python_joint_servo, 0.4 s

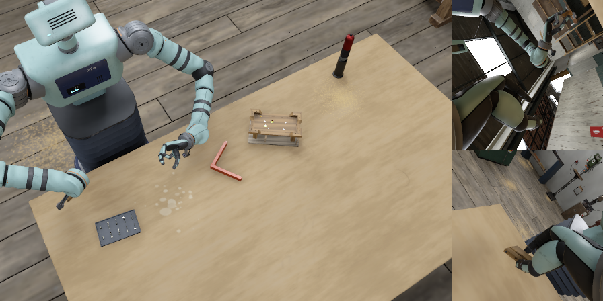R joints 98 62 -101 108 -94 103 12, 387 -218 92, 6 3 -100, -97 -23 -6, 3, tips 13 29 104, 14 50 104, 6 38 52. L joints 27 48 -34 102 -5 44 -30, 514 112 183, 84 -53 12, 50 67 -55, 19, tips 12 -17 104, 13 -61 106, 5 -36 62. Torso joints 198. Base. Camera 1246 -109 1492, -44 27 -86, 53 85 0
right.servo_j([1.705, 1.079, -1.761, 1.892, -1.648, 1.800, 0.207])
right.gripper.move(0.003)
right.move_thumb(0.013, 0.029, 0.104)
right.move_index(0.014, 0.050, 0.104)
right.move_middle(0.006, 0.038, 0.052)
left.servo_j([0.471, 0.833, -0.585, 1.784, -0.088, 0.772, -0.524])
left.gripper.move(0.019)
left.move_thumb(0.012, -0.017, 0.104)
left.move_index(0.013, -0.061, 0.106)
left.move_middle(0.005, -0.036, 0.062)
torso.move(0.198)
base.move(0.000, 0.000, 0.000)

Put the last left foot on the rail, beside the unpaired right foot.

right.servo_j([1.680, 1.060, -1.570, 1.765, -1.423, 1.752, 0.310])
right.gripper.move(0.000)
right.move_thumb(0.014, 0.038, 0.102)
right.move_index(0.015, 0.041, 0.101)
left.move_thumb(0.013, -0.018, 0.104)
left.move_index(0.012, -0.060, 0.105)
left.move_middle(0.005, -0.036, 0.063)
